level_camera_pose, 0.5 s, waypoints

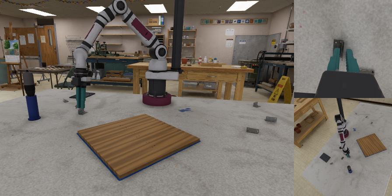R -312 258 815, -4 99 -12, -95 0 31, 12. Camera 295, 0 26 97, 100 -2 0
R422564454496599488405500531012

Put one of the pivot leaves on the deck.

R422568454496599488405500531012
